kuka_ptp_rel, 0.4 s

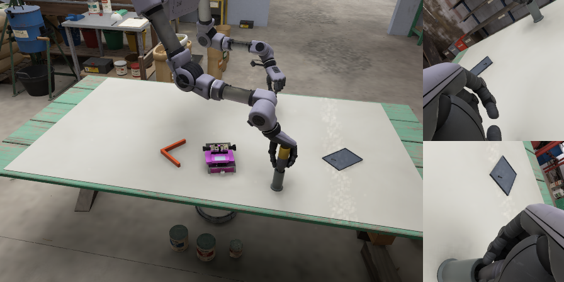R joints 24 0 66 15 -60 -60, 597 -249 113, 13 -29 -95, 65 75 -13, 22, tips 15 25 125, 21 57 124, 5 67 126, -12 63 122, -30 58 109. L joints -11 18 105 48 -56 -44, 419 269 123, 13 -11 -98, -76 63 -17, 1, tips 16 -35 108, 22 -58 110, 5 -43 74, -11 -40 66, -27 -38 59. Torso joints 605. Base. Camera 740 -1149 827, -35 74 -58, 90 43 1

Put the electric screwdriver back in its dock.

R: PTP_REL {A1 -0.03, A2 -0.01, A3 0.05, A4 -0.01, A5 -0.02, A6 0.01}
R: GRIP(45.6)
R: SET_thumb({thumb_x 0.6, thumb_y -11.0, thumb_z -1.1})
R: SET_index({index_x 1.4, index_y 18.9, index_z 1.0})
R: SET_middle({middle_x 0.0, middle_y 12.0, middle_z -0.2})
R: SET_ring({ring_x -1.3, ring_y 13.4, ring_z 0.0})
R: SET_little({little_x -3.9, little_y 18.9, little_z 0.0})
L: GRIP(0.8)
